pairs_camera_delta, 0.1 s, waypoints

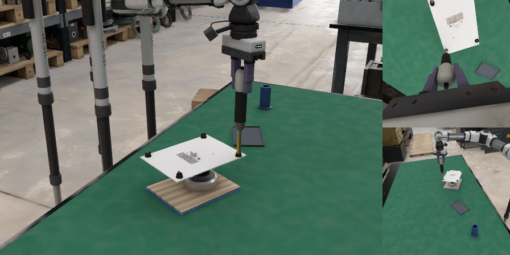R 123 -101 1187, 0 93 36, -53 -30 79, 35. Base. Camera 670, -1 -92 -40

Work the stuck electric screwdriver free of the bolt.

position x=+1 y=+1 z=+1 rotation rx=+0.3 ry=+0.1 rz=-0.3 grip=-10 | base forward=+0 left=+0 turn_left=+0.0
